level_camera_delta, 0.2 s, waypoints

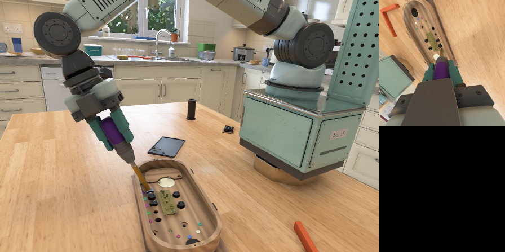R -137 209 453, 45 89 3, -89 45 -6, 34. Camera 370, 2 35 94, 100 -7 0

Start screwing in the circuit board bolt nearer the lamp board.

R500499500500500500466
